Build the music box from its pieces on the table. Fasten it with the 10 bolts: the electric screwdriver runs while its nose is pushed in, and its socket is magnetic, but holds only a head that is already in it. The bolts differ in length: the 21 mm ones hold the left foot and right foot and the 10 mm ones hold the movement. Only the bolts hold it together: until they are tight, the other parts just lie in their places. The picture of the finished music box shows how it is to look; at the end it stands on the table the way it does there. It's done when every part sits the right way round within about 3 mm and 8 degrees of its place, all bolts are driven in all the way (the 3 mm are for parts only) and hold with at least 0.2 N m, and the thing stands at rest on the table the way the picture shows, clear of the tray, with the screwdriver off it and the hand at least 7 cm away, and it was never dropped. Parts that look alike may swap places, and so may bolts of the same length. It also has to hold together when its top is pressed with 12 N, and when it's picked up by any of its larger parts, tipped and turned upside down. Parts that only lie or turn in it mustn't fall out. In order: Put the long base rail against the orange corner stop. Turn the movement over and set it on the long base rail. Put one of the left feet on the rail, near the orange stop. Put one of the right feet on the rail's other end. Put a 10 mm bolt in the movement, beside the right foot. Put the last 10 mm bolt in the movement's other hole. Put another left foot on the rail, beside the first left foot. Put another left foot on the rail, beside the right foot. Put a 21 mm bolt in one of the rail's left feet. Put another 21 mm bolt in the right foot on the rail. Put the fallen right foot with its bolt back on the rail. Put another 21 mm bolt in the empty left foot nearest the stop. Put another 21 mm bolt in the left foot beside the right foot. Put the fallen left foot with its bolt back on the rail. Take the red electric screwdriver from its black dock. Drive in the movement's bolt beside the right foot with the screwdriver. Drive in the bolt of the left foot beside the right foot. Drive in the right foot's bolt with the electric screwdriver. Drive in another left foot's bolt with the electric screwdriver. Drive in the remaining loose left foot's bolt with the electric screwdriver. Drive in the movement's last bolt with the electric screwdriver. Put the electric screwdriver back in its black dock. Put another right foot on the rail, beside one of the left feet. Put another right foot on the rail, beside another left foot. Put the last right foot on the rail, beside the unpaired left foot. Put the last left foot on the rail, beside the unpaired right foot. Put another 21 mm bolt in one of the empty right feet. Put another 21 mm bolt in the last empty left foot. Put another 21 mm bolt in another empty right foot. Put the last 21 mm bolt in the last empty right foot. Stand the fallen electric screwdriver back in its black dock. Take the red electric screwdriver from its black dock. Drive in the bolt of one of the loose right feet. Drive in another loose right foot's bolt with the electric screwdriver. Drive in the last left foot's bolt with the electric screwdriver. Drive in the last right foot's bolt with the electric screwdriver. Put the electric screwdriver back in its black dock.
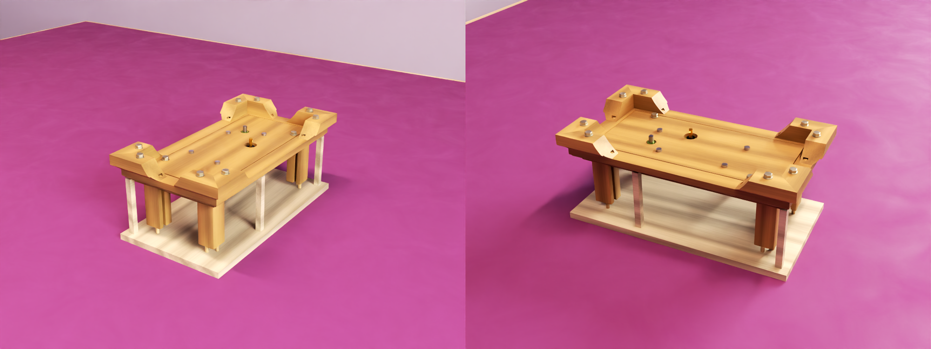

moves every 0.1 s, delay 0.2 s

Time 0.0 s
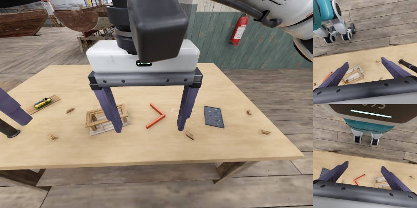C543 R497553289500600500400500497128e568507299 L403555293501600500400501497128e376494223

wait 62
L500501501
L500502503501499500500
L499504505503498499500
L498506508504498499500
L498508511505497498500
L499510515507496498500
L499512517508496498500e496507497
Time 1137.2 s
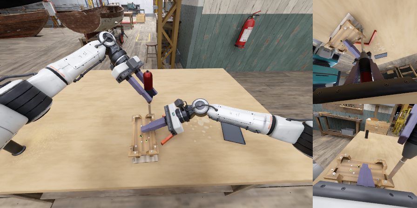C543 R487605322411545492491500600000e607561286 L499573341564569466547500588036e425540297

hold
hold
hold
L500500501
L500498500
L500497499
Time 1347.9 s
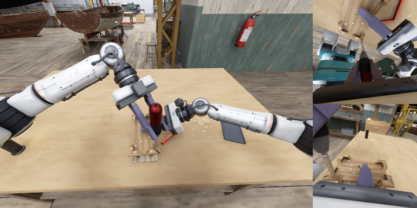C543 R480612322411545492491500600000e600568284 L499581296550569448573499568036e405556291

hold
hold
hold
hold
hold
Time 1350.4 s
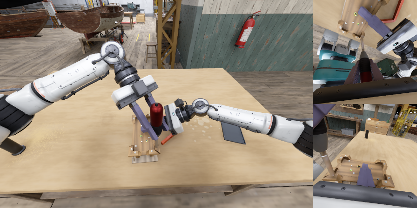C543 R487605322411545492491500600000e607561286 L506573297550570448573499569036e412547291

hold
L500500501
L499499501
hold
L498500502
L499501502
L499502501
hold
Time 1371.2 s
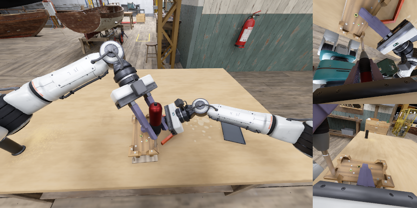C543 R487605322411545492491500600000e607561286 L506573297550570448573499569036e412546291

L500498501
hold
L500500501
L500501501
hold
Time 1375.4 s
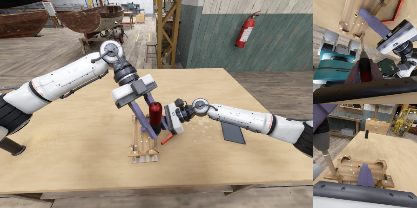C543 R487605322411545492491500600000e607561286 L506573297550570448573499569036e412546291

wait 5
L500502501
L500503500
L500504500
L500504500
hold
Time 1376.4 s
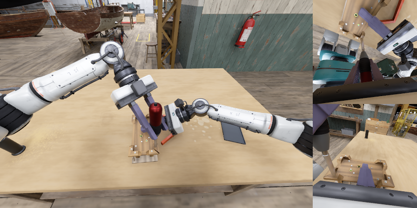C543 R487605322411545492491500600000e607561286 L506573297550570449573499569036e412546291

L500504500
hold
L499504500
L499505501
hold
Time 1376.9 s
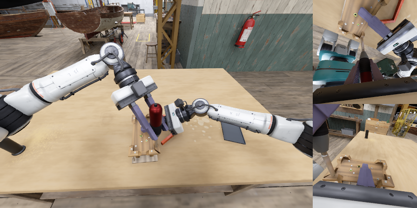C543 R487605322411545492491500600000e607561286 L506574297550569448573498569036e411547291

hold
hold
hold
hold
Le499495500
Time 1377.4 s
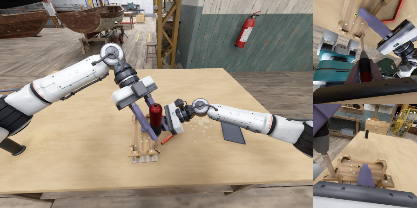C543 R487605322411545492491500600000e607561286 L506574297550569448573499569036e412547291

hold
L499505501
L499505501
L500503501
L500502500
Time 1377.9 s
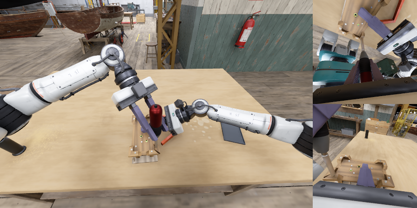C543 R487606322411545492491500600000e607562286 L506575297550569448573498569036e411546291

L500501500
L500501500
L500500501
hold
L500501501
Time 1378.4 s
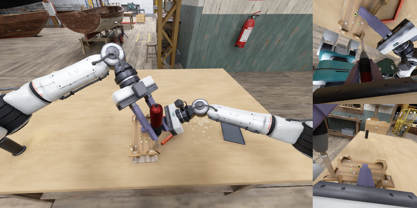C543 R487606322411545492491500600000e607562286 L506574297550570448573499569036e412546291

L500501500
hold
hold
hold
hold
hold
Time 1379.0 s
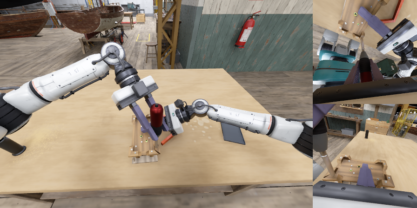C543 R487606322411545492491500600000e607562286 L506574297550570449573499569036e412546291

hold
L500499501
hold
L499499501
L498499501
L498500501
L500501501
hold
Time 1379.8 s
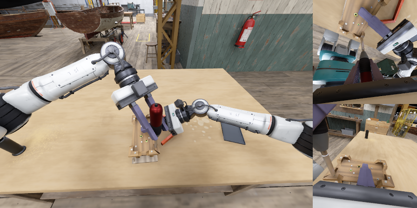C543 R487606322411545491491500600000e607562285 L506574297550570449573499569036e411545291

hold
L500501500
hold
hold
hold
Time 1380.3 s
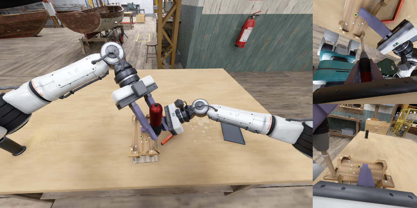C543 R487606322411545492491500600000e607562285 L506574297550570449573499569036e411545291

L500500501
L500499501
L500498500
hold
L500500501
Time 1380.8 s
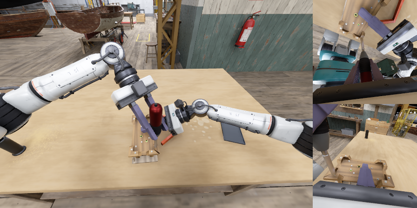C543 R487606322411545492491500600000e607562285 L506574297550570448573499569036e411545291

L499501501
L499501501
hold
hold
L500501500
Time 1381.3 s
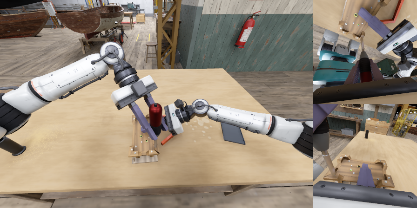C543 R487606322411545492491500600000e607562285 L506574297550570449573499569036e411546291

hold
hold
hold
L500499501
hold
hold
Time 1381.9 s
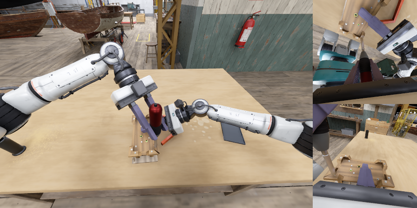C543 R487606322411545492491500600000e607562285 L506574297550570449573499569036e411545291

hold
L500501500
hold
hold
hold
hold
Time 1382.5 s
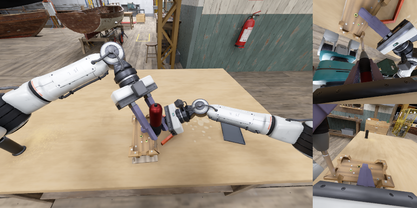C543 R487606322411545492491500600000e607562285 L506574297550570449573499569036e411545291

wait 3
L500500501
L500499500
hold
hold
L499500501
L499501501
hold
hold
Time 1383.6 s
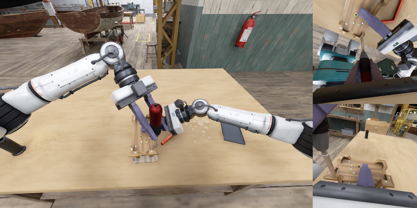C543 R487606322411545492491500600000e607562285 L506574297550570449573499569036e411546291

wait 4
L500500500
L500499500
L500499501
hold
L500500501
L500501500
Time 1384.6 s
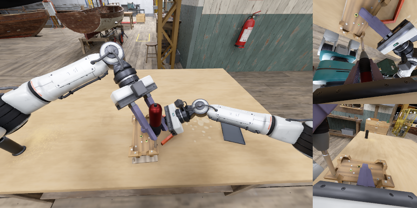C543 R487606322411545492491500600000e607562285 L505574297550570448573499569036e411545291

hold
hold
L500501501
hold
hold
hold
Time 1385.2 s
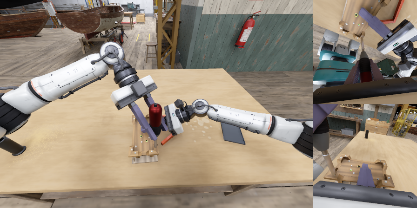C543 R487606322411545492491500600000e607562285 L505574297550570448573499569036e411545291

L500500501
L500499501
hold
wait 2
L500501501
hold
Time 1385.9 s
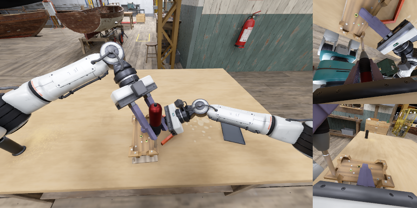C543 R487606322411545492491500600000e607562285 L505574297550570448573499569036e411545291

hold
hold
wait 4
L500499501
hold
hold
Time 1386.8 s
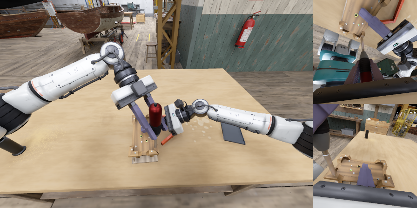C543 R487606322411545492491500600000e607562286 L505574297550570448573499569036e411545291

hold
L500500501
L500501501
hold
hold
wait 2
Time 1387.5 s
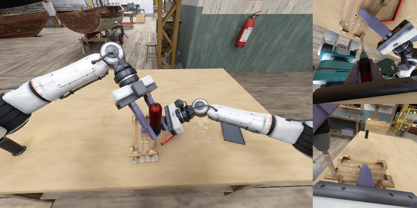C543 R487606322411545492491500600000e607562285 L505574297550570448573499569036e411545291

hold
hold
L500500501
L500499501
hold
L500499500
L500500500
L500501501
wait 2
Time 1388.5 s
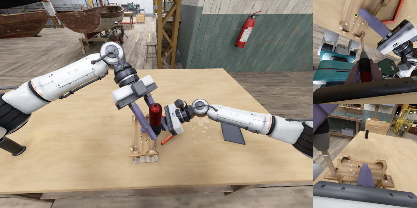C543 R487606322411545492491500600000e607562285 L506574297550570449573499569036e411545291

hold
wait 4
L500499500
hold
hold
L499499501
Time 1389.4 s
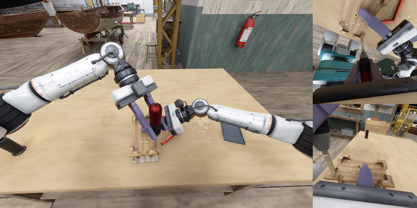C543 R487606322411545492491500600000e607562286 L506574297550570448573499569036e411545291

L499501501
hold
hold
hold
hold
hold
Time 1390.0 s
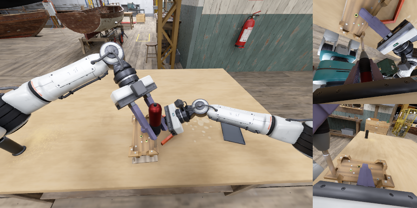C543 R487606322411545492491500600000e607562286 L505574297550570448573499569036e411546291

hold
hold
L501503500
hold
L501503500
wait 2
L500503500
hold
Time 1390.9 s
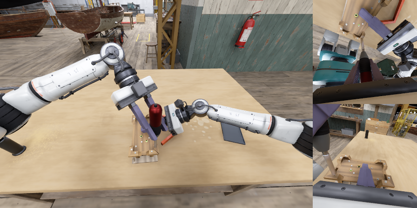C543 R487606322411545492491500600000e607562286 L506574297550570449573499569036e411546291

hold
L499504501
hold
hold
hold
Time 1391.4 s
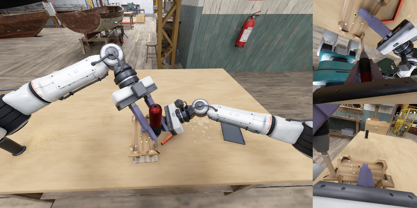C543 R487606322411545492491500600000e607562286 L506574297550569448573498569036e411546291

hold
hold
hold
L500504501
hold
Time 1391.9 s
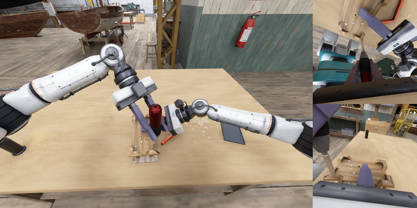C543 R487606322411545492491500600000e607562286 L506574297550569448573498569036e411546291

L499505500
hold
L499505501
hold
hold
